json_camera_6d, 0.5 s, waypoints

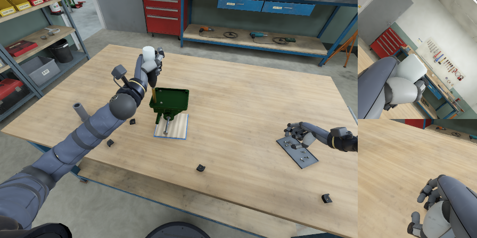R 428 83 629, -50 51 70, 6 -79 62, 10, tips 17 29 107, 18 65 108, 6 43 74, -10 40 66, -22 39 59. L -39 -205 521, 86 -42 27, 50 76 -41, 0, tips 37 -65 102, 20 -35 73, 5 -33 73, -9 -28 69, -20 -28 67. Base. Head 7 50. Camera 637, 0 -64 -77
{"right": {"position": [0.428, 0.083, 0.629], "rotation": [-0.861, -0.355, -0.364, 0.064, -0.785, 0.616], "gripper": 0.010, "thumb": [0.017, 0.029, 0.107], "index": [0.018, 0.065, 0.108], "middle": [0.006, 0.043, 0.074], "ring": [-0.010, 0.040, 0.066], "little": [-0.022, 0.039, 0.059]}, "left": {"position": [-0.039, -0.205, 0.521], "rotation": [0.031, -0.487, -0.873, 0.501, 0.763, -0.408], "gripper": 0.000, "thumb": [0.037, -0.065, 0.102], "index": [0.020, -0.035, 0.073], "middle": [0.005, -0.033, 0.073], "ring": [-0.009, -0.028, 0.069], "little": [-0.020, -0.028, 0.067]}, "base": [0.000, 0.000, 0.000], "head": [0.123, 0.873]}

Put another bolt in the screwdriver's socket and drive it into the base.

{"right": {"position": [0.524, 0.146, 0.642], "rotation": [-0.928, -0.365, -0.068, 0.247, -0.742, 0.623], "gripper": 0.010, "thumb": [0.017, 0.029, 0.107], "index": [0.017, 0.064, 0.108], "middle": [0.006, 0.043, 0.074], "ring": [-0.010, 0.040, 0.066], "little": [-0.022, 0.039, 0.059]}, "left": {"position": [-0.039, -0.202, 0.525], "rotation": [0.019, -0.482, -0.876, 0.502, 0.762, -0.408], "gripper": 0.000, "thumb": [0.035, -0.073, 0.098], "index": [0.022, -0.044, 0.051], "middle": [0.005, -0.045, 0.056], "ring": [-0.011, -0.044, 0.053], "little": [-0.022, -0.039, 0.047]}, "base": [0.000, 0.000, 0.000], "head": [0.122, 0.873]}
